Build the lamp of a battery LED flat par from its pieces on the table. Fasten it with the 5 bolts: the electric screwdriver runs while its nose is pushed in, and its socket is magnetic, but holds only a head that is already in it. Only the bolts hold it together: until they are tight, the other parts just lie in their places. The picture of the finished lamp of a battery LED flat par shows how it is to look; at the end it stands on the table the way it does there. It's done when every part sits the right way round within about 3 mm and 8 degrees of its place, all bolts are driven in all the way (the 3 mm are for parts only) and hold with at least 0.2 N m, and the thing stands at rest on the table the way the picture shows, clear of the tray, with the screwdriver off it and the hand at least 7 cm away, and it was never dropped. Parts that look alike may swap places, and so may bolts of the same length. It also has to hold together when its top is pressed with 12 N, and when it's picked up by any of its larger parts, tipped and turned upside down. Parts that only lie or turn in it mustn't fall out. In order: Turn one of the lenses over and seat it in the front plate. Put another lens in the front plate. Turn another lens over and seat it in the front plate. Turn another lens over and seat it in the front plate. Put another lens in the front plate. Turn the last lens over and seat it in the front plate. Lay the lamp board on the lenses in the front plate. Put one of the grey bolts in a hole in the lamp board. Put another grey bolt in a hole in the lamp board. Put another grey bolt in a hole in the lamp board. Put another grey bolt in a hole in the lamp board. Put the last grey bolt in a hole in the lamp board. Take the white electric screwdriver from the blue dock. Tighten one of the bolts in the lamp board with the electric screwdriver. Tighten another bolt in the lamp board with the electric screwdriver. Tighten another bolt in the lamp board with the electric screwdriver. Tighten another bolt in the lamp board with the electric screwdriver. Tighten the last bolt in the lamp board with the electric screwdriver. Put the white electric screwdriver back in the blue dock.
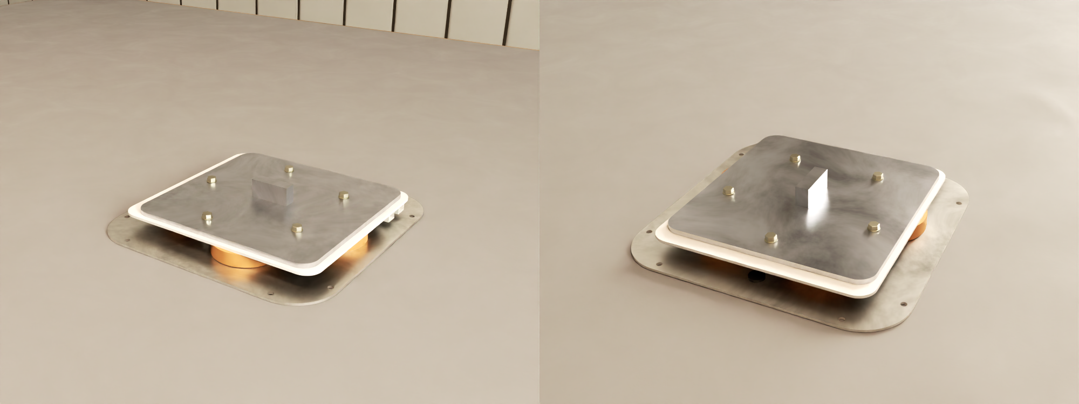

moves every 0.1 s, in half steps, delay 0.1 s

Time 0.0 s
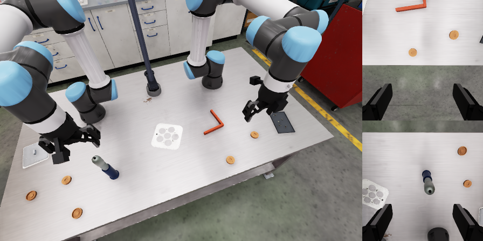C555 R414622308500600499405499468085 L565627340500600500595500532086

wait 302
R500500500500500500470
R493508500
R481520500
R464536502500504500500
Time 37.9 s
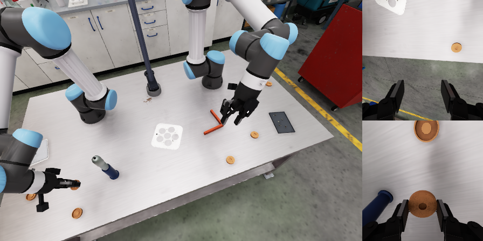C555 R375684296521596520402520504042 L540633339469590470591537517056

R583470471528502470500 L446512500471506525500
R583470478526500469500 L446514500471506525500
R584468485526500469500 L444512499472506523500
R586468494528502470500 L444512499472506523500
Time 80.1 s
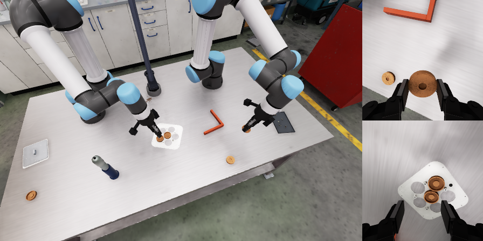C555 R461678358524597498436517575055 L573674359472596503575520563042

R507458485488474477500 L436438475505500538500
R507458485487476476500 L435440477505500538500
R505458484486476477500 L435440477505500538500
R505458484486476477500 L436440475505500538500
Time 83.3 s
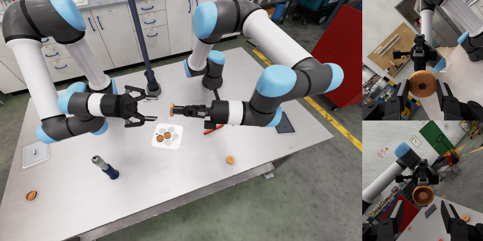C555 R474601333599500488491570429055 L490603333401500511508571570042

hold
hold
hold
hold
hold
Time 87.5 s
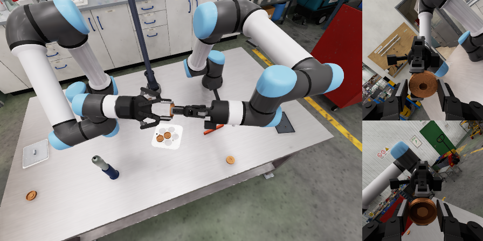C555 R486602331599500488492570429042 L490603332401500511507571570059

hold
hold
hold
L503498499
L518500497
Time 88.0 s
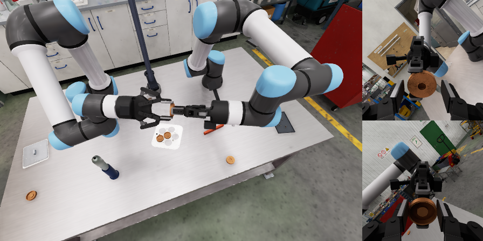C555 R486602331599500488492570429042 L490603333401500511508571570055

L538502495
L562506493
L577512493
L580534492498500492500
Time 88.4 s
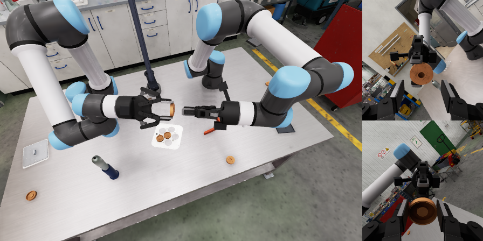C555 R486602331599500488492570429042 L501604332401500510507571570056

R500502500 L569556495497500482500
R501516505499500502500 L553564497497500475500
R502532513499500506500 L539564498496500467500
R501550522495500516500 L533562499497500463500
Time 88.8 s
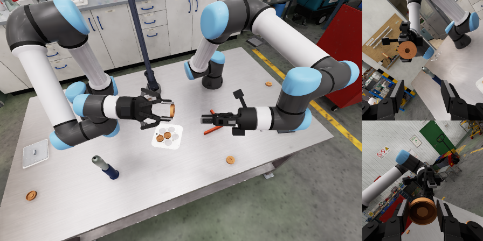C555 R486604332599501488491570429042 L515616331401513510517570569056

R501562526493500524500 L531558500496500460500
R502564524491500530500 L531558500494500459500
R503560523491498534500 L528558500493500461500
R500558523490496536500 L531560500493498461500
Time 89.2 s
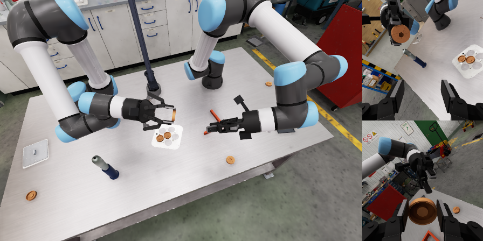C555 R486617337598517489480563425042 L522629331409540511536565567055

R497558524490498536500 L532560501494498459500
R499558525490496536500 L533558499496498460500
R499558525490496536500 L532558498495498462500
R499556525491494534500 L532558501493500461500
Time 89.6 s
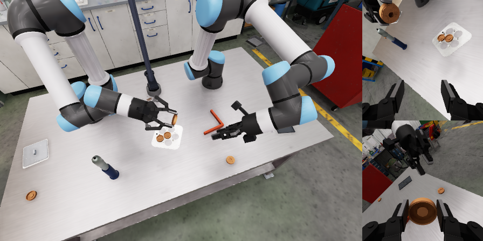C555 R486630342591540490469550419042 L529642331423563509552555566055

R500554523491494534500 L532558501493500461500
R500556523493494535500 L531556500493500461500
R500556523494492534500 L532558501496500460500
R498556522492492533500 L533558499496500460500
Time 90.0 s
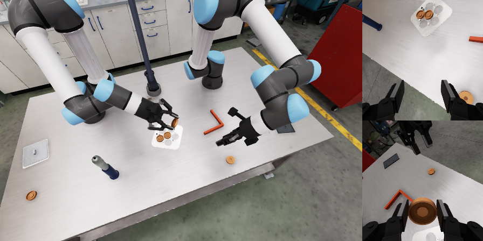C555 R486643347579561491462536414042 L536655331443582506565541564055

R499556521492492533500 L533560499493500461500
R499554521494490534500 L531558500493500461500
R498556522495488535500 L532558501495498462500
R499556525495488532500 L532558501495500462500
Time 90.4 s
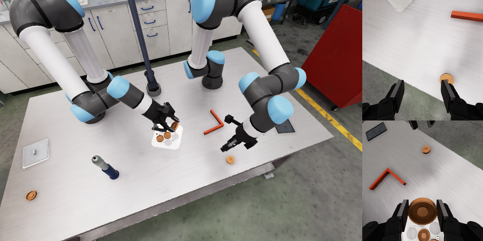C555 R486655352562578492462521410042 L544668331467594504574523563056

R499556525495490532500 L533560499495500462500
R498554522496488533500 L535564500494500464500
R499554521496488533500 L535570500495500469500
R501556522499488532500 L528568500496500479500
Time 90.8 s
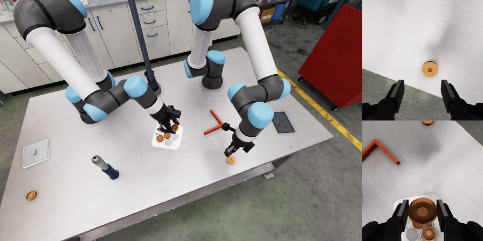C555 R486668357542591494467509406042 L552682331492600501578505563056

R501556522500486531500 L516562500497500489500
R498556522500486531500 L507550500
R499558525498486529500 L502536501
R501562526501488526500 L499518502
